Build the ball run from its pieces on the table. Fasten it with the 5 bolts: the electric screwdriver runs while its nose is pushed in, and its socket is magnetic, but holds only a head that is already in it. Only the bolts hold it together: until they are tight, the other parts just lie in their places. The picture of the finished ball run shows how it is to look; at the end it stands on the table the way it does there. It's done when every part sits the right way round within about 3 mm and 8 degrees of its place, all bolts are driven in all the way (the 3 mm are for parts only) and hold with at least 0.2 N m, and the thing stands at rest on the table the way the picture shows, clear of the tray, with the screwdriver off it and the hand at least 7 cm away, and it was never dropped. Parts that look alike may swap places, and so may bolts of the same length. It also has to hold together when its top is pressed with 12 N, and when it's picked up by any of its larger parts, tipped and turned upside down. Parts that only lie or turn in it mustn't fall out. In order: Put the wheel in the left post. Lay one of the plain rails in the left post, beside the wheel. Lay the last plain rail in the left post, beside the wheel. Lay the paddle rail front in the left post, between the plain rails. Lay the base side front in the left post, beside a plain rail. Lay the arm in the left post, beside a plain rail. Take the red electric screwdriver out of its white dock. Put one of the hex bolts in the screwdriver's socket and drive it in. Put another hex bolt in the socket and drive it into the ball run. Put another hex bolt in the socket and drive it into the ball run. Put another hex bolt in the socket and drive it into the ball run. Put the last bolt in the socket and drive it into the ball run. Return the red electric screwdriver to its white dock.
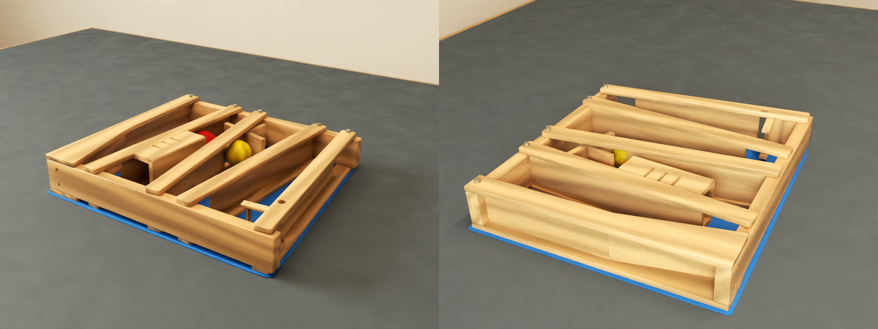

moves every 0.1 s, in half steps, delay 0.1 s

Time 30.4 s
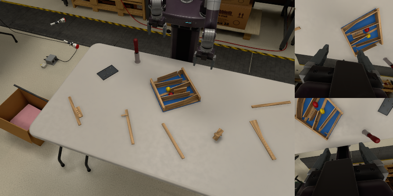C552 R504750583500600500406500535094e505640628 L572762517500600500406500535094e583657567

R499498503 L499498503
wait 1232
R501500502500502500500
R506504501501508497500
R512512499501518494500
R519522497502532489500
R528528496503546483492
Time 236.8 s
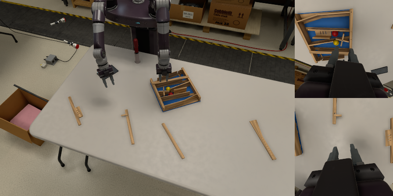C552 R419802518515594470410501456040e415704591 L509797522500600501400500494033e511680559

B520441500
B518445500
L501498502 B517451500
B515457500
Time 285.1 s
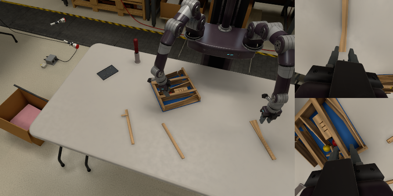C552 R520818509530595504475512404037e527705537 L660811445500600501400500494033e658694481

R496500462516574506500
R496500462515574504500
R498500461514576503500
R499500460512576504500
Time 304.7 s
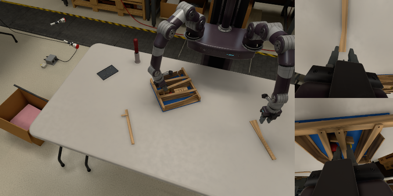C552 R516827529533593514459500591019e517709539 L660811445500600501400500494033e658694481

hold
hold
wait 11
R501500502
R501504502
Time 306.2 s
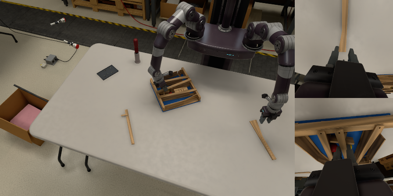C552 R517828529533593514459500591019e517709539 L660811445500600501400500494033e658694481

R500504500
R500502500
R501502502
R501500502
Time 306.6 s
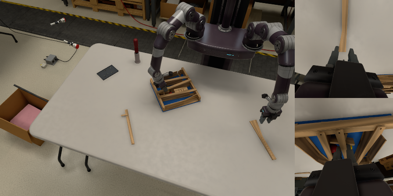C552 R517829529533593515459500591019e516710539 L660811445500600501400500494033e658694481

hold
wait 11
R500500500503500505500
R502500499507500507500
R503500498508500509500
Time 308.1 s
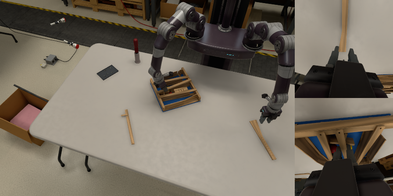C552 R517829529531594516459497591019e517710538 L660811445500600501400500494033e658694481

R502500499510502508500
R502500499509502503500
R502500499507500503500
R503502501
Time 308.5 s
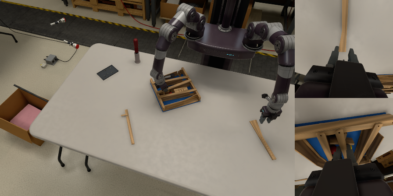C552 R517829529526593524460488591019e519711535 L660811445500600501400500494033e658694481

R501502502500500500500
R502502503
R502502506
R501502509499500498500
R501502509498500497500
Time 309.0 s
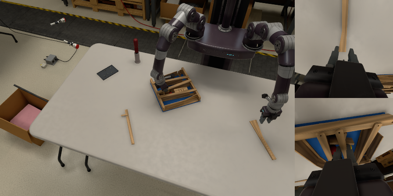C552 R517829529526594523460488591019e519711535 L660811445500600501400500494033e658694481

R501500509495500496500
R501502509492498496500
R500502507491498497500
R500502507492500496500
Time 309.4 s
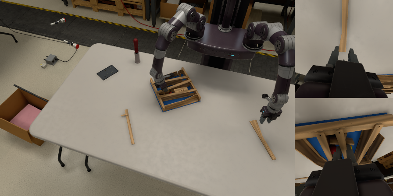C552 R517829529529594518460495592019e518710537 L660811445500600501400500494033e658694481

R499502506495500496500
hold
R498502504499500498500
hold
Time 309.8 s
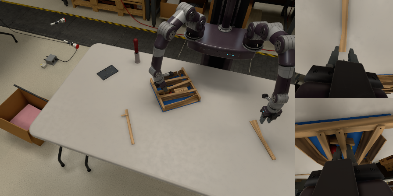C552 R517829529531594514460499592019e517710539 L660811445500600501400500494033e658694481

hold
R499500503
R501500502
hold
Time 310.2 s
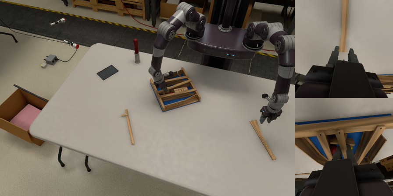C552 R517829529531594514460500592019e517710539 L660811445500600501400500494033e658694481

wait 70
R502500503
R504500502
hold
R504500502498500501515
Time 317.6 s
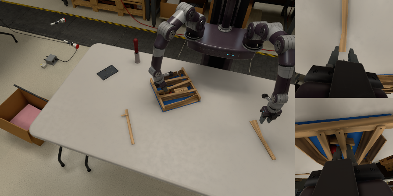C552 R517829529531594514460499592019e517710539 L660811445500600501400500494033e658694481

R504500502498500501514
R501500502
hold
hold
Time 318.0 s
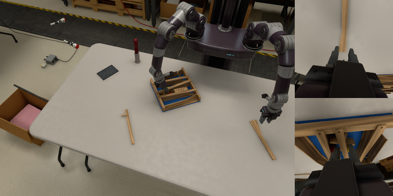C552 R517829529531594514460500592033e517710539 L660811445500600501400500494033e658694481

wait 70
R501496502 L502500496500498500500
R501492502 L504502488500496500500
R501484502 L508508473500492500500
R501470502 L513514458498488501500
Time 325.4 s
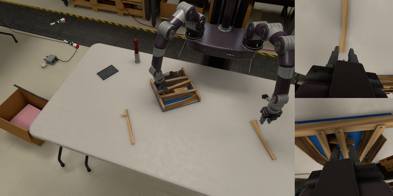C552 R517828529531594514460500592033e517708539 L661812443500600501400500492033e659697480

R501460502 L515518447498486501508
R501458502 L516518444497484499500
R501462502 L514516452499486498507
R501468502 L509510467499490498500
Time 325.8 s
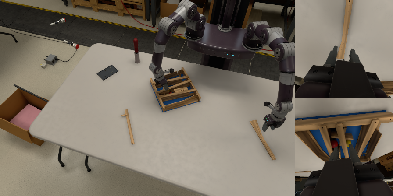C552 R517821529530594513460500592033e519703540 L663815433500600501402500482041e660704477

R501480502 L505504482497494499500
L503500493
R499496503 L502500499
hold
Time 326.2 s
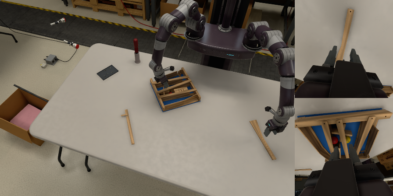C552 R517817529531594513460500592033e520699541 L665817428500600500403500477044e661709476

hold
R501500502
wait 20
L499506503
L498516504
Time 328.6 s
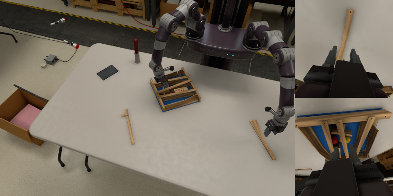C552 R517817529531594514460500592033e520699541 L665817428500600500403500478044e661709476

L496530505
L497540507
L498554508501500502500
L497562507
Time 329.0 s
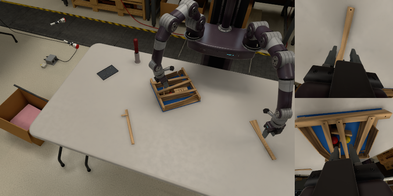C552 R517817529531594514460500592033e520699541 L664824428500600500403500478044e661715475

L497560507
L499552506498500501497
L501542504
L501528504497500499496
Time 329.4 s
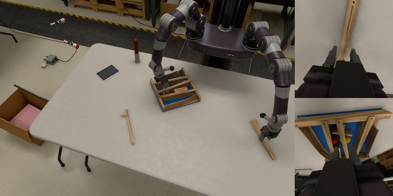C552 R517817529531594514460500592033e520699541 L664838430499600501403499478041e661728474

L499516503499500498496
L498506501500500500496
L498502501500500500497
L501500502
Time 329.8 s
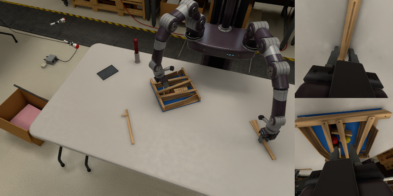C552 R517817529531594514460500592033e520699541 L663842430500600501403500478034e660731474

L501500502
L501500502
L501500502498500501496
hold
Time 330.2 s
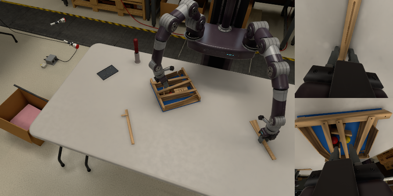C552 R517817529531594514460500592033e520699541 L663842430500600500403500478031e661731474

L499500503500500500496
hold
L498500501500500500496
hold
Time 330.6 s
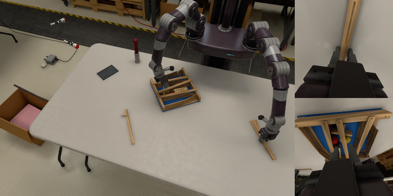C552 R517817529531594514460500592033e520699541 L663842430500600500403500478024e660731474

L501500502500500500496
L501500502
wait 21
R498498501 L501500502500500500490
R487500502502496506500 L500496500
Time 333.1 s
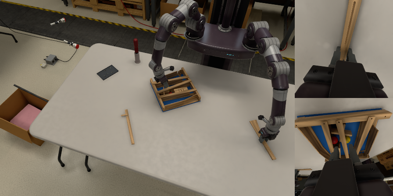C552 R517817529531594514460500592033e519699541 L663842430500600500403500478023e660731474

R471502503502490513500 L500490500
R446504502502482525500 L501476502
R424506498502474535504 L504464502
R407508487500468543500 L511446498497496495500
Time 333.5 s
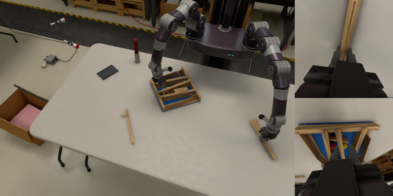C552 R508818529516597517451493587036e520699541 L664839430500600500403500478023e660729474

R395506472497462550500 L520432494492494488500
R398504452492460549500 L529420486485490481500
R406500435485458546500 L535414474479484476500
R421496418482456541500 L533414459468482473500
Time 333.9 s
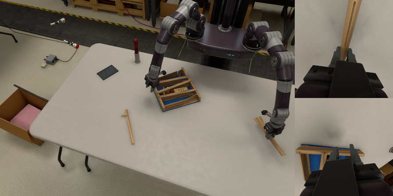C552 R484820520475596510432475569037e522704539 L670821426513599489405509469023e660711476

R437496405478452536504 L521416445457482478500
R461498399476450528500 L491428439451488492500
R489502397475448517500 L461444442451494506500
R519506398477444506500 L431466457460500522500
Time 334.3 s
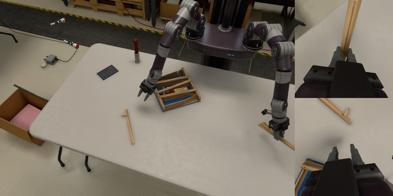C552 R475820501458590486419469549041e526710540 L670808415523590463409506458023e657702479

R542512405479440497503 L409484479470506534500
R564516409479438490500 L393498499483512543500
R579516413479436487500 L387506515495516547500
R587510421478434486500 L386506523501518548500e491500494
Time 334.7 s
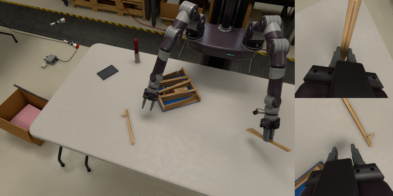C552 R488824478478586455403479508044e526717536 L646805412494584447411471465023e652702486

R591502427475432488500 L384504532503520548500
R599496432472428490500 L386500542506520549500
R603488438467426493500 L391494549509520549500
R605482449461424495500 L397492554512522547500
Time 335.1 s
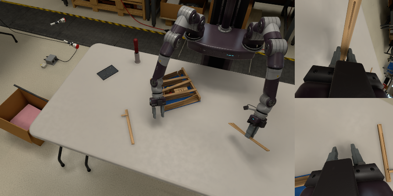C552 R508824463512576436410482461044e526724533 L622806419458578453422443474023e650703485

R606474461457424497500 L401488561514522546500
R606468472451424499500 L406484568517524547500
R606462482446424498500 L410480574517524547500e492526498
R599458497442428496500 L419478580520524544500
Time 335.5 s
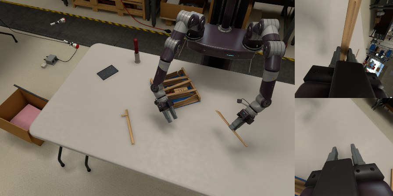C552 R528819456546556431437466430044e526731532 L604803431432566469438425477023e648704484

R593454510438430493500 L423474587523526545500
R585450523434434491500 L431468592524530547500
R578456534435438488500 L437470597528530546500
R562460538439448488500 L450472601531532547500
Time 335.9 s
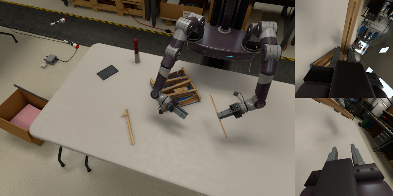C552 R547810459580525445472435430044e527743530 L588798450410543494460413472023e645709484

R547466538445458486500e502556484 L459474604533534545500
R531474528459470489500 L472480595531532542500
R518482519473480492500 L481484583526530535500
R509488511 L489488560521522527500
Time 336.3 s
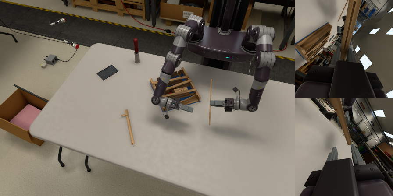C552 R555804465594503465484415450044e528754528 L580793471403512523479412458023e642720482

R506496506496496498500 L495494539514514517500
L498496518506506508500
R502498503 L500498507
R502498503
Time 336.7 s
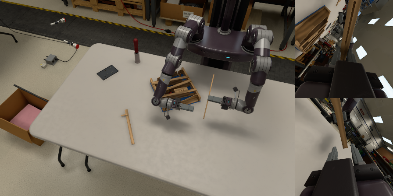C552 R556803466595500468484413453044e528756527 L578792478405500532484414452023e639727482

hold
hold
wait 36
R507498503
R514496503
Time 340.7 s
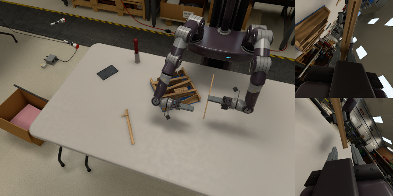C552 R557803466595500468484413453044e529756527 L578792478405500532484413453023e639727482

R523494502
R533492502
R543490500499500498500
R549490498
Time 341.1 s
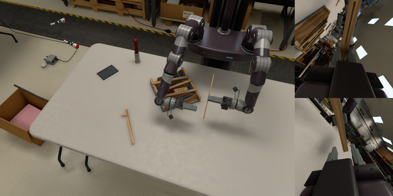C552 R564802466595500468484413453044e532753526 L578792478405500532484413453023e639727482

R550490496
R545492496500500500503
R535494496
R525496498500500500489
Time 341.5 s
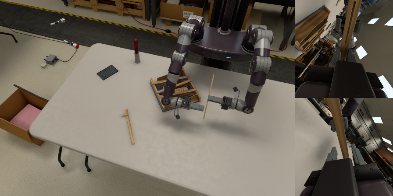C552 R573800464595499468483413453047e537749524 L579792478405500532484413453023e639727482

R516498499
R509498499
R506498501
R503498501
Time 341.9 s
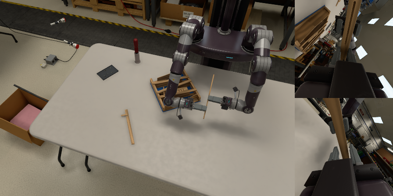C552 R576801464595499468483413453036e538749524 L578792478405500532484413453023e639727482

hold
R501498502
R501496502500500500464
hold
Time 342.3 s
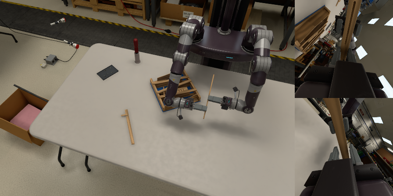C552 R576801463595499468483413453036e538749524 L578792478405500532484413453023e639727482

R501498502
hold
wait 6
L499498503501502502519
hold
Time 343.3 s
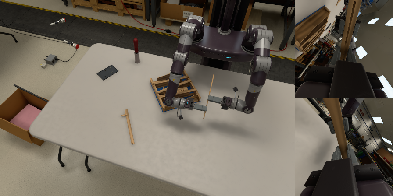C552 R576800463595500468483413453023e539749524 L578792478405500532484413453023e639727482

L501498502500500500500
hold
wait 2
L499498503
hold
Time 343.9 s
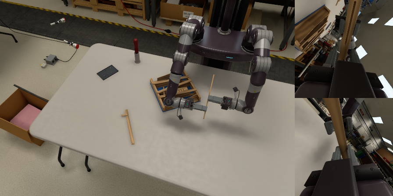C552 R576800463595499468483413453023e539749524 L578792479405499532484414452042e639727482

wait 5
L504498502
L512498499
L520500494497500499500
L531506484495498496500
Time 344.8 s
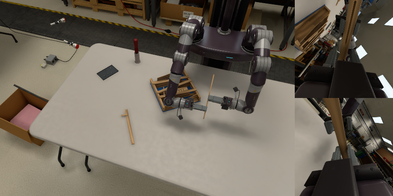C552 R576800463595499468483413453023e539749524 L579792478405499532484414452042e640727482

L535516474491494489500
L537528461479488480500
R499498503 L537542447468484471500
R496498505 L537554432462480461500
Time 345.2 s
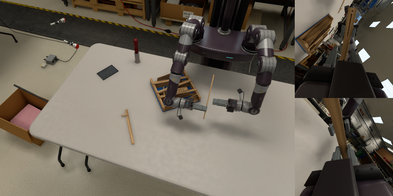C552 R576800463595499468483413453023e538749524 L588797471404513525477410462042e647725481

R492500506501500502500 L539558421456476452500
R491504501503502505500 L547554416456474448500
R493510493506508513500 L556546415458474448500
R498522482514516524500 L568536414461476449500
